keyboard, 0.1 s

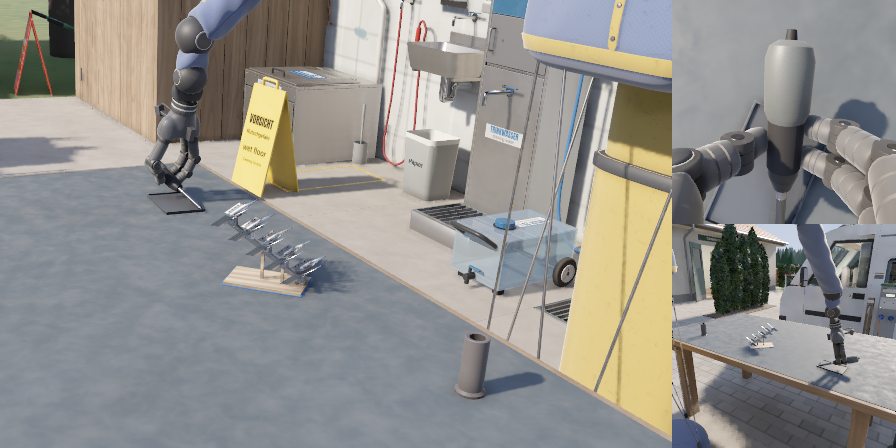R -363 597 2023, -21 96 19, 65 -1 76, 25, tips 0 -23 176, 15 24 178, -15 24 177. Base. Camera 657, 3 32 95, 100 -8 0

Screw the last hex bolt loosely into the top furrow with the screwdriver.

> a1 w2 x15
